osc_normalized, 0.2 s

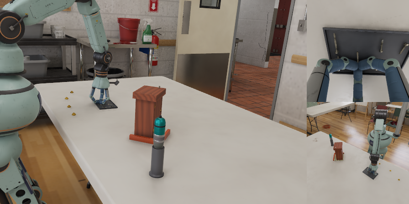R 445 188 2, -6 0 -100, -55 -84 3, 1, tips 0 -8 132, 8 4 132, -7 4 132. Base. Camera -101 -1245 494, 50 81 -29, 86 -51 6

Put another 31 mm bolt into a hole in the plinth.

[-0.005, -0.005, 0.014, 0.000, 0.000, 0.000, 1.00, 0.000, 0.000, 0.000, 0.000, 0.000, 0.000, 0.000, 0.000, 0.000, 0.000, 0.000, 0.000]
